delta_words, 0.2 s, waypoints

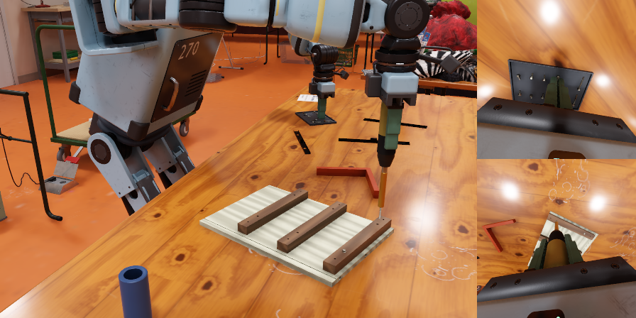R 259 271 770, 1 100 0, -7 0 -100, 32. L 280 456 1548, 0 100 0, 17 0 -99, 2. Base. Camera 471, -1 37 93, 100 2 0

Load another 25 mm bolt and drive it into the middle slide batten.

R left 2 down 2 away 1 close 32 L right 0 close 1 B500500500
